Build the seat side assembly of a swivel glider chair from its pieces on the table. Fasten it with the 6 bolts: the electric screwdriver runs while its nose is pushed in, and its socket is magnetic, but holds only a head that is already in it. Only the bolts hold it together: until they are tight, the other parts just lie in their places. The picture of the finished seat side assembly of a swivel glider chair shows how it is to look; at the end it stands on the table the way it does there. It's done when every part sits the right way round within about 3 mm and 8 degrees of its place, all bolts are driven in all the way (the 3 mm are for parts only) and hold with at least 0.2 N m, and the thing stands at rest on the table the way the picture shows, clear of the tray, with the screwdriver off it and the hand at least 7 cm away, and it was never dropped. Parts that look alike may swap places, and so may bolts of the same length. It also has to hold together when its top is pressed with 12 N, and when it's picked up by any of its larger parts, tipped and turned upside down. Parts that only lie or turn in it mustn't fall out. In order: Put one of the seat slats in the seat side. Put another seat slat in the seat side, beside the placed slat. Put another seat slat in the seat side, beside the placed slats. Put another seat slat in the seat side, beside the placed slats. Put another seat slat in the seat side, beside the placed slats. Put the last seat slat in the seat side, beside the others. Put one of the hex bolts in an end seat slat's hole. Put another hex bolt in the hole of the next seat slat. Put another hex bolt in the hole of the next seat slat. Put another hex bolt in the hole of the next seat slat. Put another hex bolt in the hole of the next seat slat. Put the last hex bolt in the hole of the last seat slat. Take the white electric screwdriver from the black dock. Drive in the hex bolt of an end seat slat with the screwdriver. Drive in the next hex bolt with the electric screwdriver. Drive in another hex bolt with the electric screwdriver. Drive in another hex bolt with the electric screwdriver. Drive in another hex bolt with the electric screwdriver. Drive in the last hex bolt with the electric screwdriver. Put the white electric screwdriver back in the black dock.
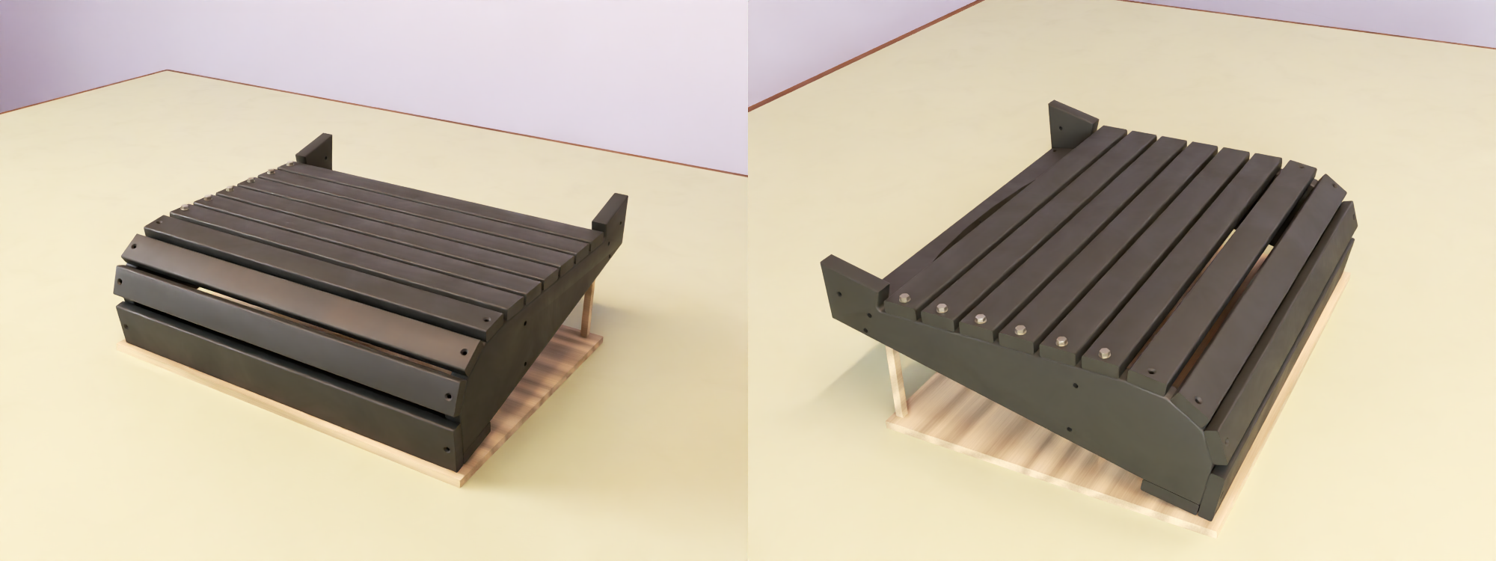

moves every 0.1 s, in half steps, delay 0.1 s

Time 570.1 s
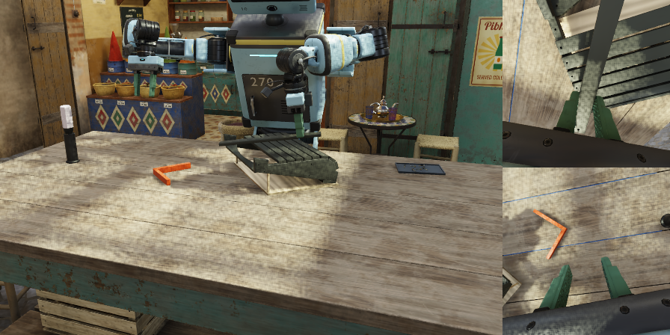C519 R407565635493596475404500527044e382529718 L534585575514599505519493598022e593523613

L471504499506534501500
L470502498504534500500
L470504498504536500500
L470506498506536501500
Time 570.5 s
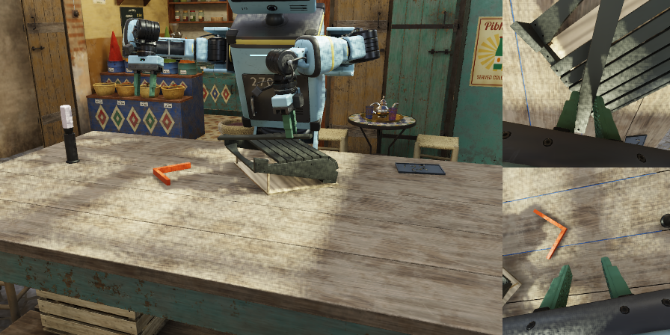C519 R407565635493597475404500527044e382529718 L528586575516599505544488589022e586524612

L470506498506536501500e465502502
L470506498506536501500
L470506498506536501500
L472510497506534501500
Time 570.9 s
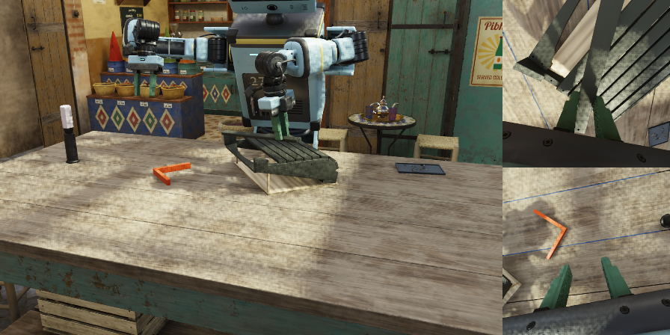C519 R407565635492597475404499527044e382528718 L521587574517598506568484572022e577525612

L472510497505534503500
L471510499506534501500
L472510497506532501500
R500500500 L476510499504528500500
